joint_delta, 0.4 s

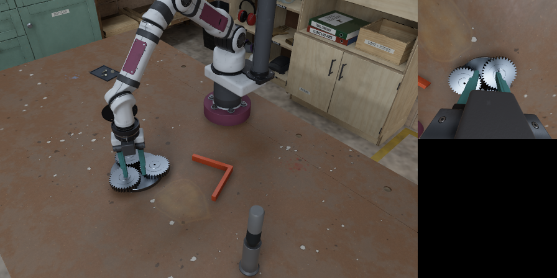R joints -11 46 92 -13 49 -62, 439 85 48, 0 0 -100, 86 -50 0, 38. Camera 737 746 758, -50 -57 -65, -75 66 0

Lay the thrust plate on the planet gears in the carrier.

R499470498489538490501
